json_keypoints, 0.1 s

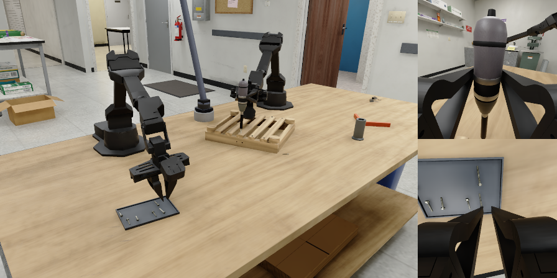R 559 -582 51, 4 8 -100, 16 98 8, 12. L 361 -101 202, 48 -88 9, -88 -48 0, 35. Camera 1199 -960 512, -71 59 -37, 64 77 0
{"right": {"points": [554.1, -591.5, 170.2, 556.5, -598.1, 49.4, 561.5, -566.8, 52.0]}, "left": {"points": [303.5, 4.3, 191.5, 336.4, -113.9, 201.7, 384.7, -87.6, 201.7]}}

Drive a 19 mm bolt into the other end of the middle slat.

{"right": {"points": [555.2, -607.8, 158.8, 553.7, -621.2, 38.6, 558.1, -590.0, 39.2]}, "left": {"points": [303.4, 4.3, 191.2, 340.8, -111.5, 201.6, 380.3, -90.0, 201.7]}}
